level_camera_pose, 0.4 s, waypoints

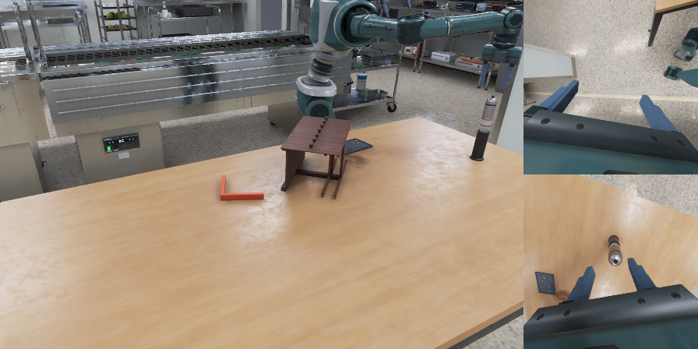R 795 341 1373, 1 100 2, 84 1 -55, 60. L 696 178 2210, 40 91 -11, -91 38 -17, 110. Base. Camera 621, 0 45 89, 100 0 0
R699585593501600502584501445060 L674545803540591489409538483110 B500500500

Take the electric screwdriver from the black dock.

R699590591500600501581501441060 L674545803539591488409537484110
